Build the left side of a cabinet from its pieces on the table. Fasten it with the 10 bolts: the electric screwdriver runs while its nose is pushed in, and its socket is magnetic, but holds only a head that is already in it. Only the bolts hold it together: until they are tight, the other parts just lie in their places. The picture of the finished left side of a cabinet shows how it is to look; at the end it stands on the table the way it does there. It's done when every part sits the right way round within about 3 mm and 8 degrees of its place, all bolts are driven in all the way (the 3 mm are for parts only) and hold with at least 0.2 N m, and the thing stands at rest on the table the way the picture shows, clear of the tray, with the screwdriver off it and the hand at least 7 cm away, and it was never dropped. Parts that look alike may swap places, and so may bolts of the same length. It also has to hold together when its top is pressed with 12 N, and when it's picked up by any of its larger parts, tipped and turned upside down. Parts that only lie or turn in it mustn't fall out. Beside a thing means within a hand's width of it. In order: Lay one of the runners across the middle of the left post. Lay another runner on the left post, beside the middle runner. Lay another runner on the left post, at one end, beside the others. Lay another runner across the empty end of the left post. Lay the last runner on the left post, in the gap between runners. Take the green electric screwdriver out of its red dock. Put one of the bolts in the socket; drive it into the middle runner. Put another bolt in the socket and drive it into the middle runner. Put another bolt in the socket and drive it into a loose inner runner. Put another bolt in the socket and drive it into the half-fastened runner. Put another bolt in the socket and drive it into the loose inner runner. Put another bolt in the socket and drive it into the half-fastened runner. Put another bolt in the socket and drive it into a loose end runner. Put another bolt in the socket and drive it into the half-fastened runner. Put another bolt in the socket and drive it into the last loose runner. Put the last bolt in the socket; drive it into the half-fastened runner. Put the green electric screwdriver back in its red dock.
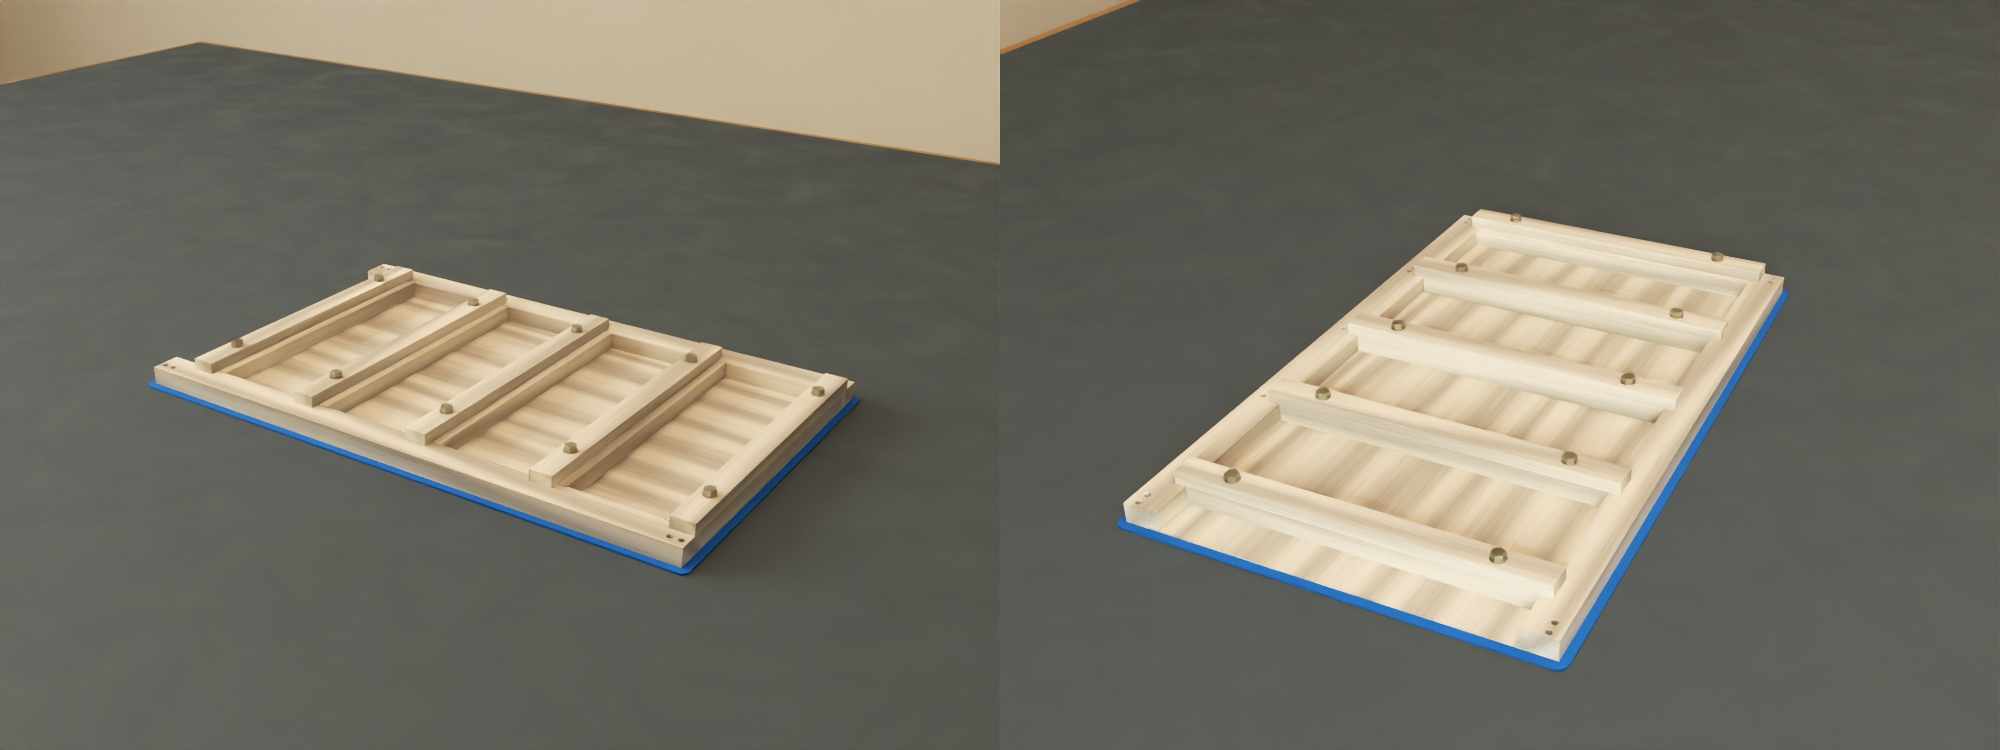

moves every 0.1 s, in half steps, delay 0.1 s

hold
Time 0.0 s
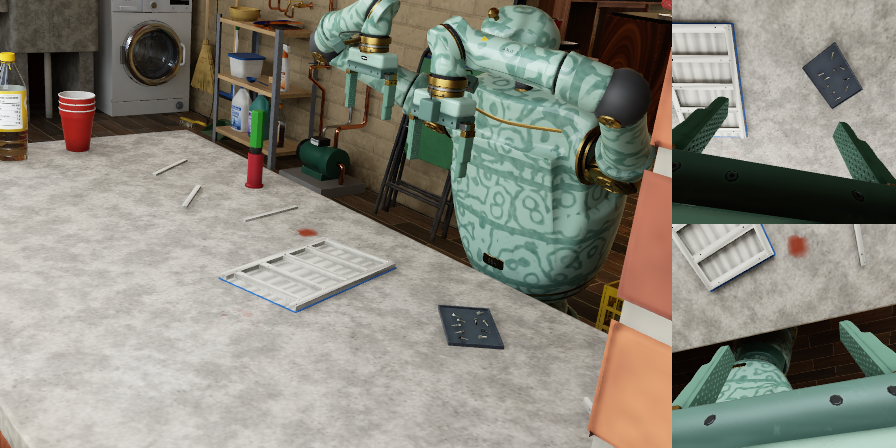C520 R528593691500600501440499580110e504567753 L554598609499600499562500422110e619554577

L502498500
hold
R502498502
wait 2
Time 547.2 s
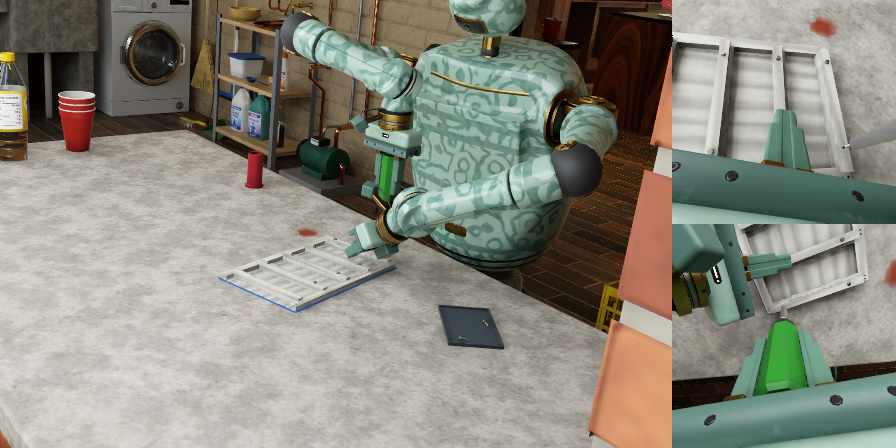C520 R539623650500600501431499572031e489556702 L522655642453565559578499563000e608587584

hold
hold
hold
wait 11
R502500502 L500504502
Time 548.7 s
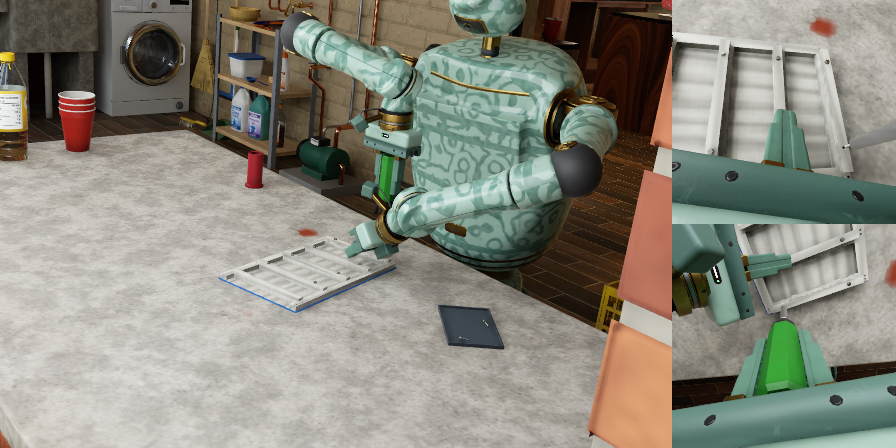C520 R539623650500600501431499572031e489556702 L522655642453565559578499563000e608587584

R502506504 L498510502
R502510504 L498512502
R502508502 L500510502
R502504502 L502506500
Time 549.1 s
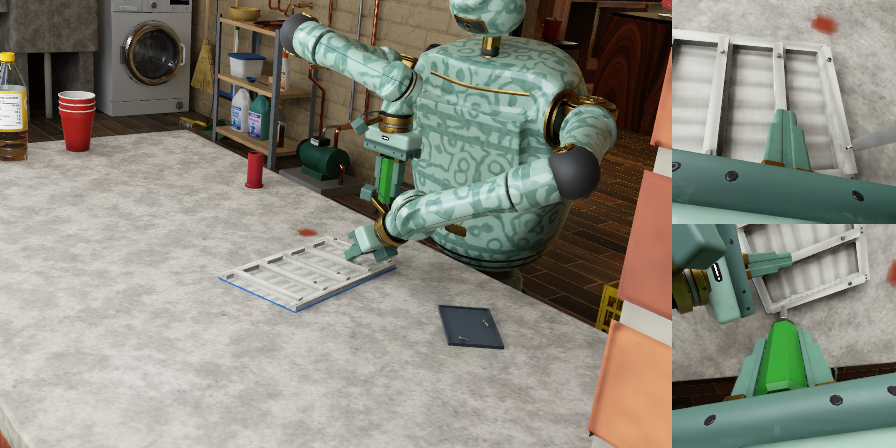C520 R539625651500600501431499572031e489557702 L521657642453565559578499563000e607589584

hold
R500500500 L502506500
hold
hold
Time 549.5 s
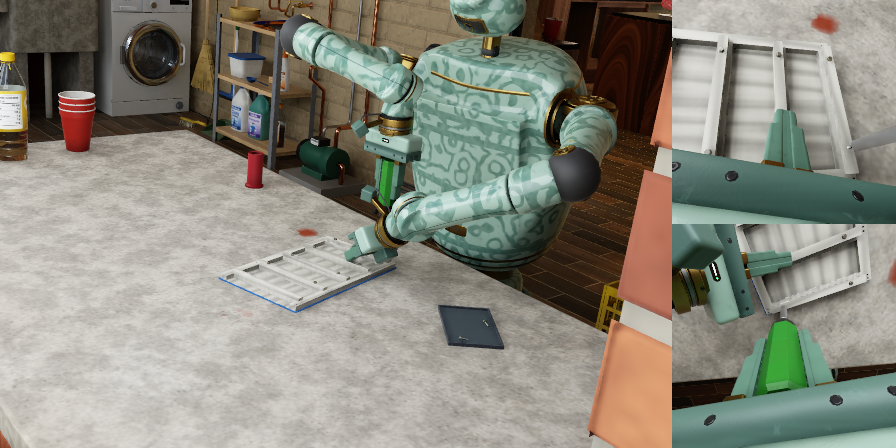C520 R539626651500600501431499572031e489558702 L521657642452565559578500563000e608589584

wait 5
R500498502502502500500
hold
R502498502500500500500
hold
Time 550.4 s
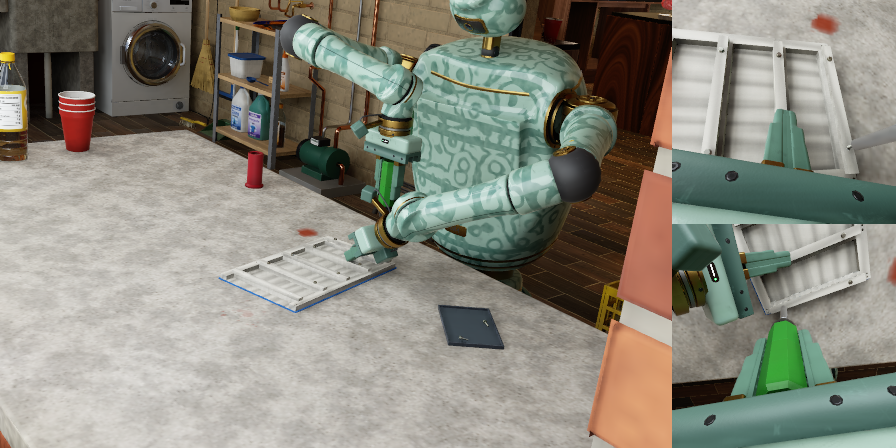C520 R539626651500600502431498573031e489558702 L521657642452565559578500563000e608589584

R500496500
hold
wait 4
R500500500
R500504500
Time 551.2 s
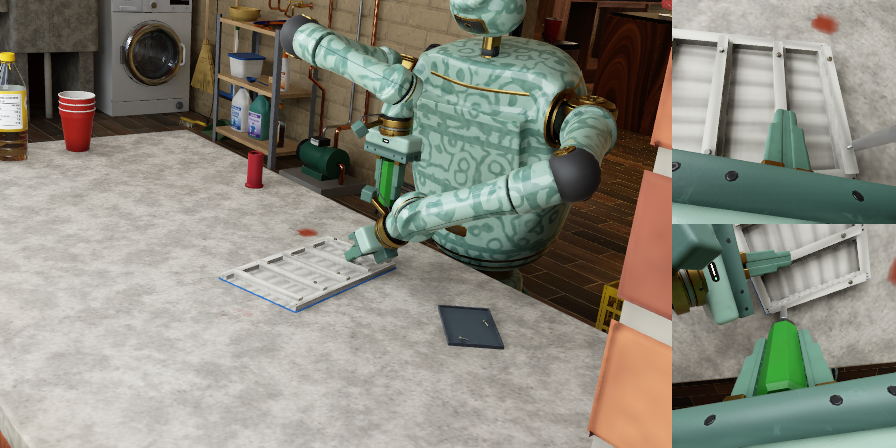C520 R540626651500600502431499573031e489558702 L521657642452565559578500563000e608589584

R500508500
R500508502
R500506502
R500508500
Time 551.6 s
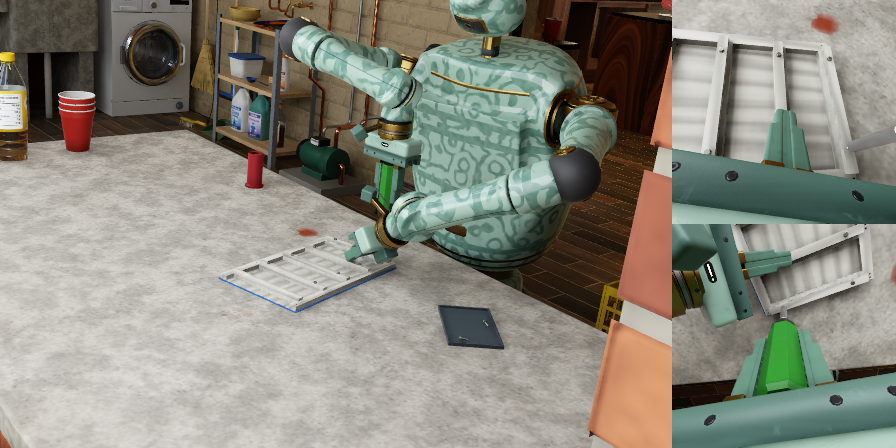C520 R540628651500600502431499573031e489559701 L521657642452565559578500563000e608589584

R500510500
hold
hold
R500506502
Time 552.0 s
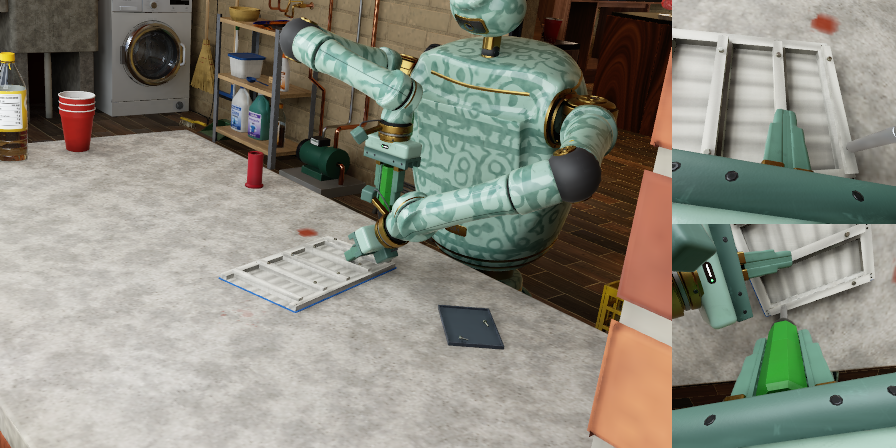C520 R540629651500600502431499573031e489559701 L521657642452565559578500563000e608589584

hold
hold
R500508500
hold
